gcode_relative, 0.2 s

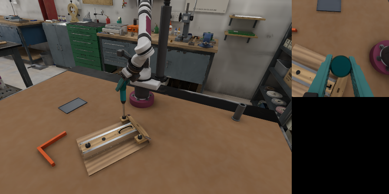R 252 -2 240, -14 -53 -84, -97 25 0, 34. Camera 785 337 599, -78 -30 -55, -39 92 4

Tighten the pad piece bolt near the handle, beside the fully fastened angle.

G91 G1 X0.4 Y0.5 Z-1.0 A0.0 B0.0 C0.0 S25.0
